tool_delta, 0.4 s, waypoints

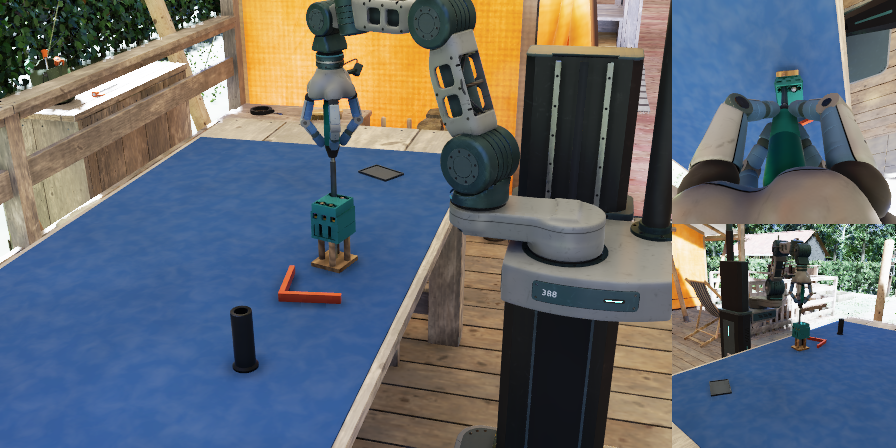R -24 535 1704, 0 100 0, 12 0 -99, 28, tips 0 -21 156, 22 0 157, 0 26 157, -24 0 157. Base. Camera 823, -1 40 92, 100 3 0

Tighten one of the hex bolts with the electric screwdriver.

R500500505500500500485t499519490i463505474m494457470r541505471 B500500500
